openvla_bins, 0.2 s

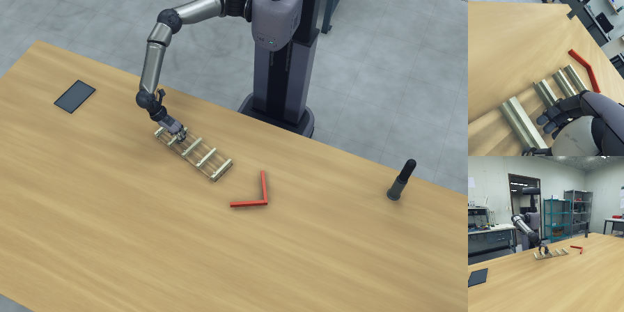R -217 -79 1844, 2 52 85, 87 41 -27, 29, tips 12 19 105, 18 60 105, 4 60 105, -11 61 102. Base. Camera 1552, -1 -53 -85

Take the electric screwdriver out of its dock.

127 124 122 128 128 128 92 128 128 128 128 128 128 128 128 128 128 128 128 128 128 128
